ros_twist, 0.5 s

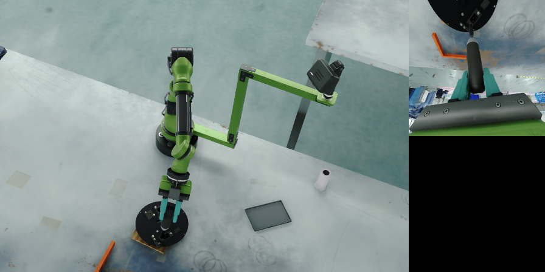R 461 167 974, 53 5 -84, -29 95 -12, 31. Camera 1297 494 2383, -64 -19 -75, -37 92 9

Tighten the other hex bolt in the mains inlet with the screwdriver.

twist: {linear: {x: 0.000, y: 0.000, z: -0.009}, angular: {x: 0.00, y: 0.00, z: 0.00}}
gripper: {position: 0.000}
